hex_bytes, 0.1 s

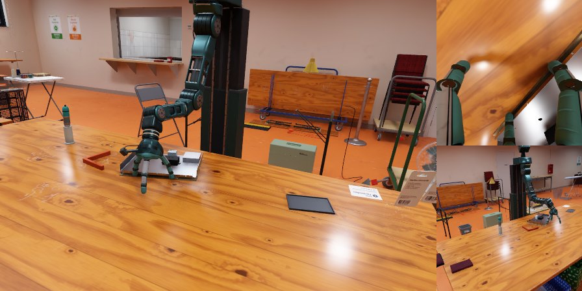R -233 473 920, -1 100 -1, 5 1 100, 148, tips 0 -84 153, 72 42 153, -70 41 154. Base. Camera 494, 2 34 94, 100 -5 0

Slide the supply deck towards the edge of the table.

805834800800800800000800800800800800800800800800800800800
